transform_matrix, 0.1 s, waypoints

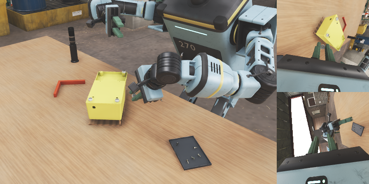R 540 -53 357, 42 90 -8, 0 -9 -100, 28. L 611 95 178, -2 -69 -73, -29 -69 66, 16. Base. Camera 1160 668 656, -61 -61 -51, -71 70 0
right matrix: 0.906 -0.001 0.423 0.540 -0.422 -0.086 0.903 -0.053 0.036 -0.996 -0.078 0.357; gripper: 0.028
left matrix: 0.957 -0.290 -0.019 0.611 -0.223 -0.691 -0.688 0.095 0.186 0.663 -0.725 0.178; gripper: 0.016
base: 0.000 0.000 0.000

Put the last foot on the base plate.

right matrix: 0.908 -0.025 0.418 0.541 -0.419 -0.075 0.905 -0.042 0.009 -0.997 -0.079 0.342
left matrix: 0.886 -0.463 -0.013 0.600 -0.298 -0.548 -0.782 0.097 0.355 0.696 -0.624 0.196; gripper: 0.011
